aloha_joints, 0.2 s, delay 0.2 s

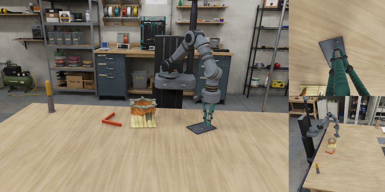R joints -4 -32 39 105 -11 42 -128, 518 228 35, 0 0 -100, 46 89 0, 14. Torso joints 679. Base. Camera 1678 -31 595, -94 -9 -33, -10 100 0
[-0.064, -0.558, 0.676, 1.840, -0.185, 0.730, -2.235, 0.11, 0.679, 0.000, 0.000, 0.000]

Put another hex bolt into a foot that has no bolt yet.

[-0.041, -0.544, 0.702, 1.832, -0.175, 0.708, -2.254, 0.11, 0.679, 0.000, 0.000, 0.000]
